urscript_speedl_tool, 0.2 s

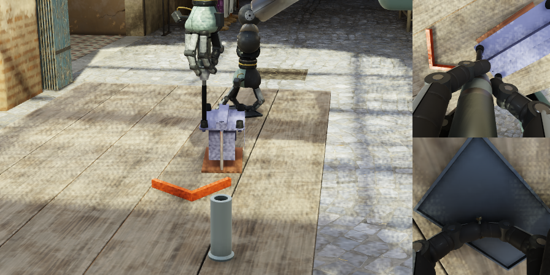R 126 563 2149, -3 100 2, -93 -4 36, 0, tips 0 -8 128, 23 90 139, 0 4 130, -23 98 134. L -4 307 1586, 0 100 -2, 66 1 75, 24, tips 0 17 144, 23 1 145, 0 -25 147, -23 4 144. Camera 568, 0 29 96, 100 1 0

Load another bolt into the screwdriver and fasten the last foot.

speedl(in_tool([0.000, 0.000, 0.000, 0.00, 0.00, 0.00]), a=5) # right
rq_move(255) # right
set_thumb([0.000, 0.000, 0.000]) # right
set_index([0.000, 0.000, 0.000]) # right
set_middle([0.000, 0.000, 0.000]) # right
set_ring([0.000, 0.000, 0.000]) # right
speedl(in_tool([0.000, -0.005, 0.008, 0.00, 0.00, 0.00]), a=5) # left
rq_move(237) # left
set_thumb([0.000, 0.000, 0.000]) # left
set_index([0.000, 0.000, 0.000]) # left
set_middle([0.000, 0.000, 0.000]) # left
set_ring([0.000, 0.000, 0.000]) # left
